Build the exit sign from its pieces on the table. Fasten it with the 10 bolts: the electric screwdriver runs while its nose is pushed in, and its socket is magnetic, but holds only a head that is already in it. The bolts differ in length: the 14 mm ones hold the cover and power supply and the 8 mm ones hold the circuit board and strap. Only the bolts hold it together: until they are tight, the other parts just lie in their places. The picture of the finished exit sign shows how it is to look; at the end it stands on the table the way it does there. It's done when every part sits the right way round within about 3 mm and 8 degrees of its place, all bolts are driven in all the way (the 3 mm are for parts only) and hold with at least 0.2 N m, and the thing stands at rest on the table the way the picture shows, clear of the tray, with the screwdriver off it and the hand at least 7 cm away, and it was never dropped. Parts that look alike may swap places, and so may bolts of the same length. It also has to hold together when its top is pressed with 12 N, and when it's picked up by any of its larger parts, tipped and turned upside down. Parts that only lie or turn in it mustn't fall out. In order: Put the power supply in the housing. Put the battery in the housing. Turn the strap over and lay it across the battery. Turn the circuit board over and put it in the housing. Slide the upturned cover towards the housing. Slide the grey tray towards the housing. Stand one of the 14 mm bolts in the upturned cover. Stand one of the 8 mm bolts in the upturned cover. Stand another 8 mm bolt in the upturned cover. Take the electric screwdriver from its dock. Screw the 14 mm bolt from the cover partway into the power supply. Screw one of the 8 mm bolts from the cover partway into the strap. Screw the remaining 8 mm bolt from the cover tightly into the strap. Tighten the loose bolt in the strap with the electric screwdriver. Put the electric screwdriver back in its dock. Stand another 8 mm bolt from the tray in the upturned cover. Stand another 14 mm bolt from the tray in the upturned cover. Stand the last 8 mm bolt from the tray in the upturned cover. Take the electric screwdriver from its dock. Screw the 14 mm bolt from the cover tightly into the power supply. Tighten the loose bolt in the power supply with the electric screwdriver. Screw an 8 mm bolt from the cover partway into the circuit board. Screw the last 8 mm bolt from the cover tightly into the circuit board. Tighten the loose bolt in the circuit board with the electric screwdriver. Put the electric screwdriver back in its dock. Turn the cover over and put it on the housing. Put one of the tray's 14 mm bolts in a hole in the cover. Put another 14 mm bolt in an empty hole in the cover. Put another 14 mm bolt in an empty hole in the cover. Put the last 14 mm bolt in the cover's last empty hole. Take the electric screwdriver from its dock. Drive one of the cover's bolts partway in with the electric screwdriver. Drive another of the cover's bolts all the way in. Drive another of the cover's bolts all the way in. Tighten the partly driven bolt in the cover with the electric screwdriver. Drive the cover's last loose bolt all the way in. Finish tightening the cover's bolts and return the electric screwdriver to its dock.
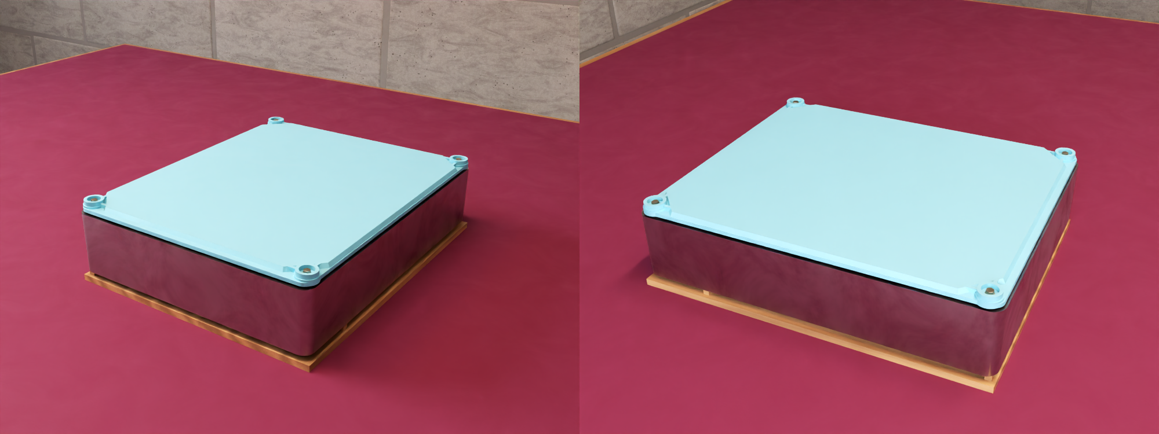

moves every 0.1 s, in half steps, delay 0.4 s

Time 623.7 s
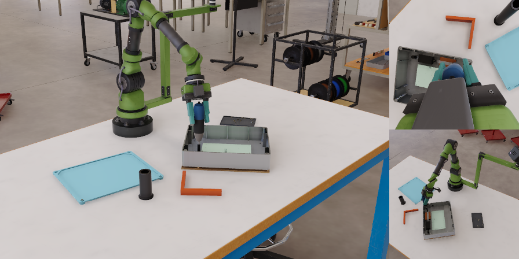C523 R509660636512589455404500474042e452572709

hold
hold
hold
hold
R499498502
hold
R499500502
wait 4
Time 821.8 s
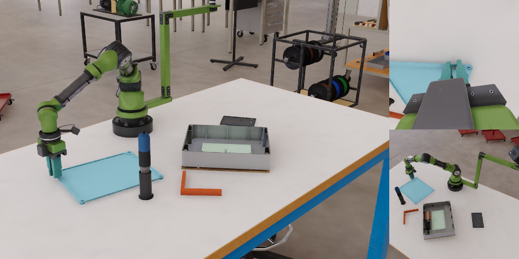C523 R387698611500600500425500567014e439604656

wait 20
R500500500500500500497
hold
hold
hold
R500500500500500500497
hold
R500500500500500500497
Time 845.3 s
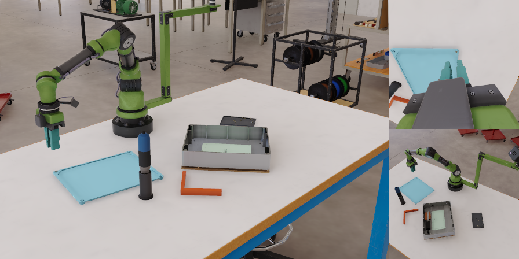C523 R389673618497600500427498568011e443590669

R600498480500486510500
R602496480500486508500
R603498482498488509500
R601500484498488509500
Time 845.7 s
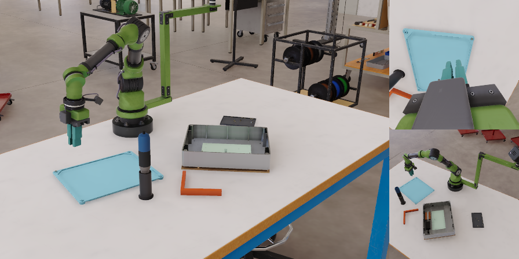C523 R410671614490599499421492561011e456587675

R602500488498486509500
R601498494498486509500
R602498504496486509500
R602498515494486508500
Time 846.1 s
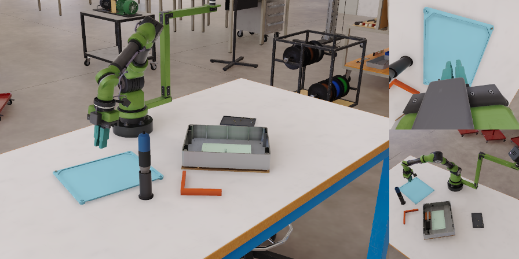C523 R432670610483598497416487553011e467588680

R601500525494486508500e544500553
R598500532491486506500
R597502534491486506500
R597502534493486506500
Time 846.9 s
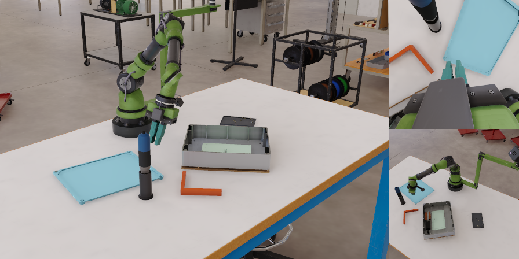C523 R476670618473595483409480536011e484588700

R590500550491484504500e524514558
R583498556490484502500
R577500564490486500500
R572500569488486501500
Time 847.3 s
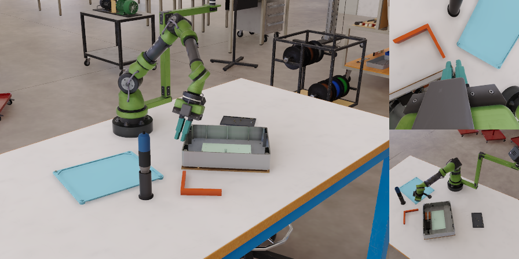C523 R496670626471592473406478527011e491591711

R567500574488484501500e483488551
R562500580489484498500e468474537
R561500582489484498500e465474525
R561500582487484499500e468476514
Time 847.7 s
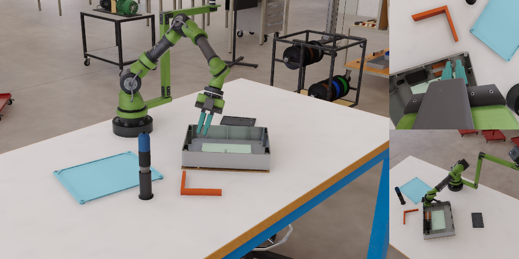C523 R514670640473589462404479518011e493592725

R561500584487486497500e474480504
R562502586489486496500
R556500587489484496500
R549496591489484496500
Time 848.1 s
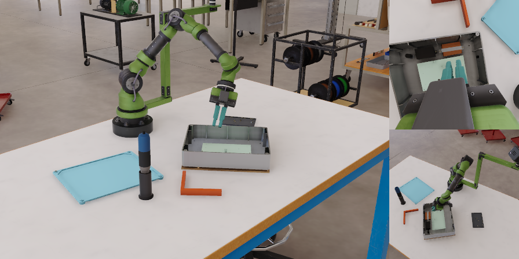C523 R527670657479585451402481508011e486587731

R538494592488484495500
R533496593488482493500
R525498595490482492500
R517500597492484492500
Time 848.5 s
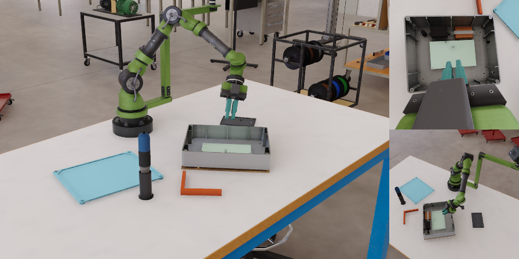C523 R539670677488580442401483498011e483585732

R514500600491484490500
R510498602491482490500
R511498604491482490500
R512498604491482490500
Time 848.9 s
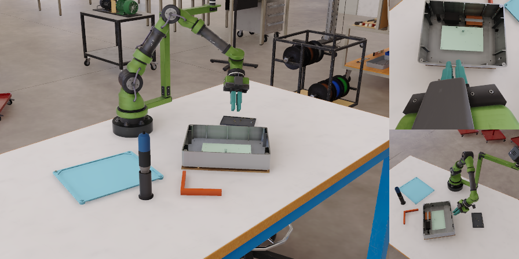C523 R545669697500576435402489487011e480583733

R510500602491484490500
R506504601491484490500
R506530587492486492500e539530509
R508556566492488494500e555544505
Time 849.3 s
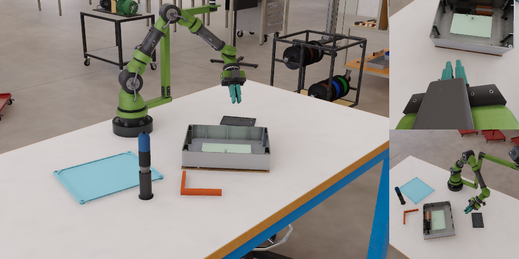C523 R548668720515570431404495474011e480583736

R505576538e560550500
R502580516500496498500e556550493
R500564502e544542485
R500542500e531530484
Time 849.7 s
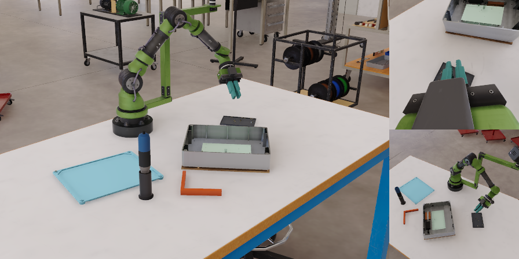C523 R549674739527565429407499464011e488590738

R500520500
R500508500
hold
hold
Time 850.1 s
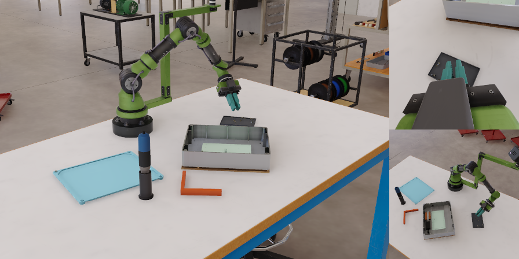C523 R549688741529564429407500463011e497599736

hold
hold
hold
hold
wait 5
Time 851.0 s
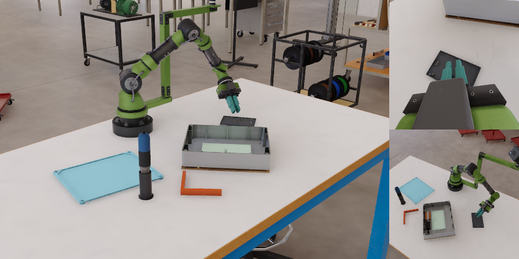C523 R549689741529564429407500463011e498600736

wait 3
R498504500
R498514499e511510493
R498524499
R498528500e519524493
R499526502
R500522498
R500516498
hold
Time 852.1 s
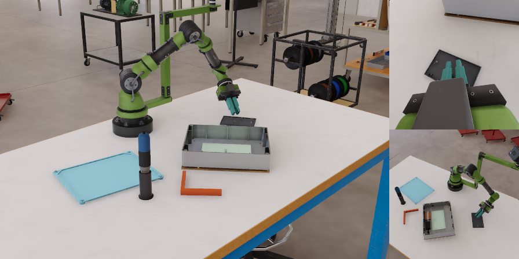C523 R549693741529564429407500463011e501603735

hold
hold
hold
hold
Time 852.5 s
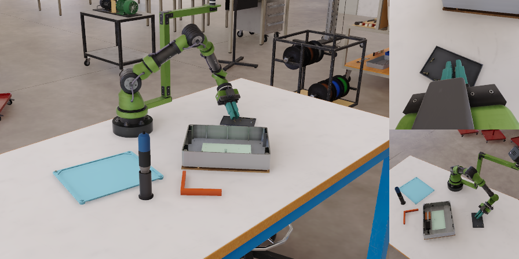C523 R549697741529564429407500463011e502605735

hold
R500504500
R500508500
R498510500
R498508500
R498508500
R500508500
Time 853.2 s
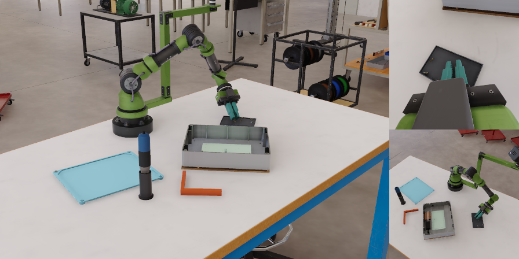C523 R549697741529564429407500463011e503606735

R500500500
hold
hold
hold
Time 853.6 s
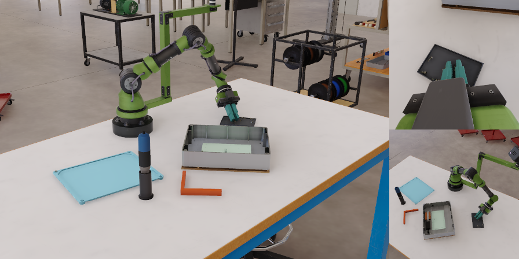C523 R548699741529564429407500463011e503606735

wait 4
R500500500500500500497
hold
hold
R500500500500500500507
R500500500500500500497
hold
hold
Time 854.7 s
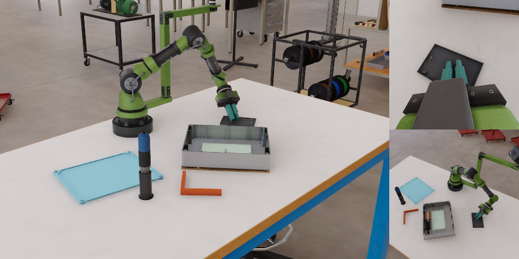C523 R548699741529564429407500463011e503606735

hold
hold
hold
hold
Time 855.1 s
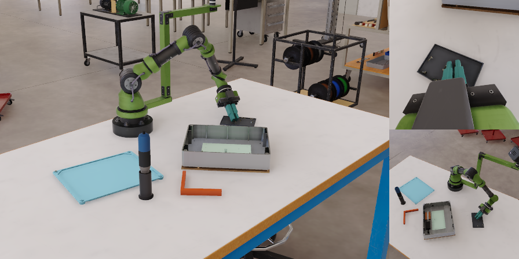C523 R548699741529564429407500463006e503606735

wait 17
R500498500
R500486500
R500470502
R500448502
R500430498
R499420486501500506500
R499422469501500512500
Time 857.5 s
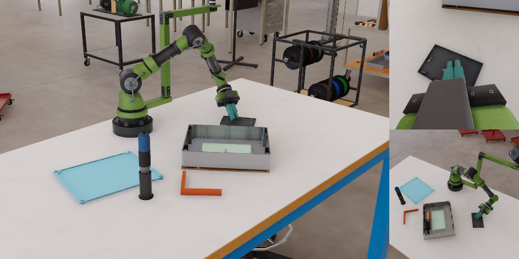C523 R548697741529564429407500462006e502604735

R500448440501498522500
R498480414502496534500
R499498400503494540500
R500502397503494540500e496496441
